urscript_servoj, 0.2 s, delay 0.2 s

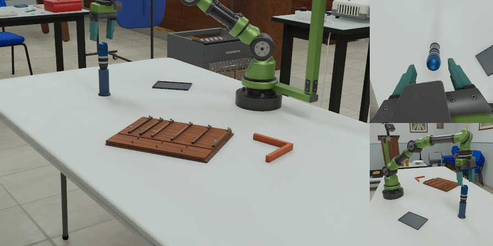R joints 41 50 -10 37 -26 105 -5, 420 -415 225, 8 -10 -99, -96 -27 -5, 70. Camera 1341 1396 598, -55 -76 -33, -81 58 2
servoj([0.7124, 0.8718, -0.1821, 0.6436, -0.4466, 1.8241, -0.0938])
rq_move(64)

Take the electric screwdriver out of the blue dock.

servoj([0.7157, 0.9137, -0.1844, 0.6152, -0.4569, 1.8591, -0.1112])
rq_move(105)
